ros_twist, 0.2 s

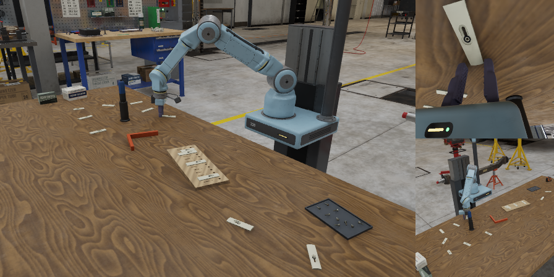R 487 -392 17, 3 -3 -100, 67 74 0, 28. Base. Camera 1270 935 551, -58 -71 -40, -77 63 0

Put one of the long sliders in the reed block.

twist: {linear: {x: 0.000, y: 0.000, z: -0.006}, angular: {x: 0.00, y: 0.00, z: 0.00}}
gripper: {position: 0.028}
cmd_vel: {linear: {x: 0.000, y: 0.000}, angular: {z: 0.00}}
